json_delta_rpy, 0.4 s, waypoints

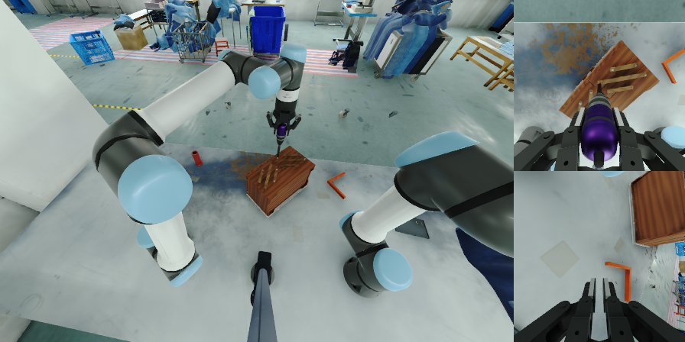R 364 -536 139, 12 70 -70, 55 54 64, 9. L 485 -9 389, -1 1 -100, 0 -100 -1, 35. Camera -87 11 856, 60 9 -80, 15 -99 0

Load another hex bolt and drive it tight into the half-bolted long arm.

{"right": {"position": {"x": -7.4, "y": -115.0, "z": -35.6}, "rotation": {"roll": -22.9, "pitch": -6.1, "yaw": 15.8}}, "left": {"position": {"x": 0.0, "y": 0.0, "z": 1.0}, "grip": 0.30}}
